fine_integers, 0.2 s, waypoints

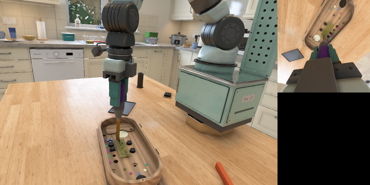R 422 -16 172, 0 0 -100, 78 63 0, 34. Camera 606 414 370, -47 -81 -35, -87 48 7
42160,-1592,17200,-13550,-28325,-41,3440

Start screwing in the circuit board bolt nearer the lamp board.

42159,-1591,16800,-13576,-28318,-37,0
